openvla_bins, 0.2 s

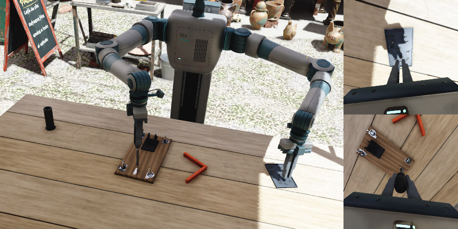R -135 97 1302, -7 83 55, 23 55 -81, 33. L 495 258 1397, -11 91 40, 97 1 25, 9. Base. Camera 982, 8 -84 -54

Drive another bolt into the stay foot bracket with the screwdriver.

128 128 128 128 128 128 45 132 128 126 124 149 148 19 128 128 128
